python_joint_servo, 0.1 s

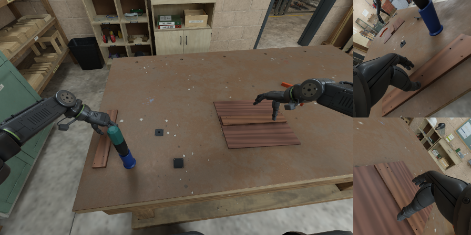R joints 90 75 -108 86 101 -35 -15, 540 -432 104, 0 1 -100, 94 35 1, 81, tips 13 -10 103, 18 89 104, 3 90 105, -11 90 102, -24 88 86. L joints 65 40 -78 56 115 -70 -88, 566 241 24, 0 0 -100, 3 100 0, 45, tips 13 -20 105, 20 -77 106, 5 -77 106, -8 -33 54, -18 -33 49. Torso joints 680. Base. Camera 128 -12 587, 65 -8 -75, -12 -99 0
right.servo_j([1.571, 1.315, -1.889, 1.509, 1.761, -0.617, -0.267])
right.gripper.move(0.081)
right.move_thumb(0.013, -0.010, 0.103)
right.move_index(0.018, 0.089, 0.104)
right.move_middle(0.003, 0.090, 0.105)
right.move_ring(-0.011, 0.090, 0.102)
right.move_little(-0.024, 0.088, 0.086)
left.servo_j([1.135, 0.700, -1.360, 0.975, 2.006, -1.230, -1.540])
left.gripper.move(0.045)
left.move_thumb(0.013, -0.020, 0.105)
left.move_index(0.020, -0.077, 0.106)
left.move_middle(0.005, -0.077, 0.106)
left.move_ring(-0.008, -0.033, 0.054)
left.move_little(-0.018, -0.033, 0.049)
torso.move(0.680)
base.move(0.000, 0.000, 0.000)

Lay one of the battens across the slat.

right.servo_j([1.574, 1.311, -1.889, 1.508, 1.757, -0.620, -0.262])
left.servo_j([1.122, 0.691, -1.359, 0.946, 2.009, -1.230, -1.563])
left.gripper.move(0.080)
left.move_thumb(0.013, 0.013, 0.102)
left.move_index(0.020, -0.082, 0.106)
left.move_middle(0.005, -0.081, 0.105)
left.move_ring(-0.008, -0.033, 0.055)
left.move_little(-0.018, -0.033, 0.050)
torso.move(0.679)
